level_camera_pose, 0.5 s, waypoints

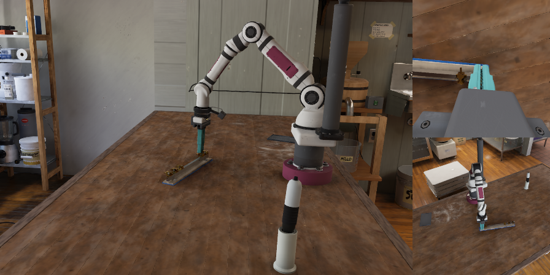R -12 430 1455, -3 100 3, 42 -2 91, 2. Camera 470, 1 25 97, 100 -2 0
R497607614497600503542498591002

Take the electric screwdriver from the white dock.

R497607614497600503542499591017
